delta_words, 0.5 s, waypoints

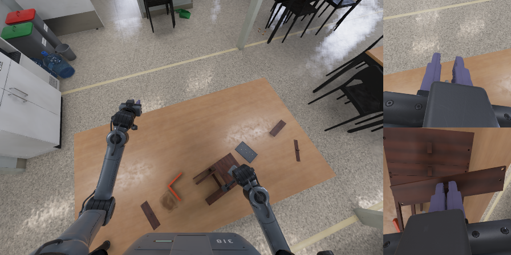R 241 746 16, 17 99 1, 73 -12 -68, 7. L -316 619 404, -11 57 82, 98 17 1, 22. Base. Head 0 68. Camera 993, 0 93 38, 100 0 0

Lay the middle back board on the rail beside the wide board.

R left 70 down 28 near 12 tipaway 1 cw 13 tipleft 9 close 7 L near 1 ccw 1 tipright 1 B500500500
